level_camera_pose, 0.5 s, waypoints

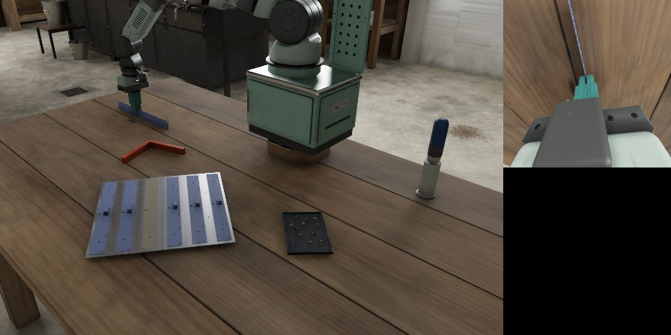R -409 578 1482, 0 100 0, 67 0 74, 2. Camera 609, 0 48 88, 100 0 0
R398644621500600500567500574002

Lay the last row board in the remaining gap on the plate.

R398644620500600500567500574004
